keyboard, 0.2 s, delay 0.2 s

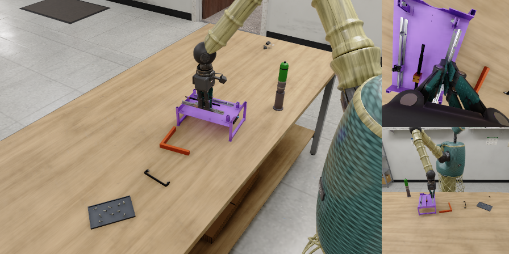R 35 811 1212, 0 100 0, -47 0 -88, 6. Base. Camera 946, -2 61 79, 100 3 0

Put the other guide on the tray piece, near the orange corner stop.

> a1 f9 w1 k1 j1 x5
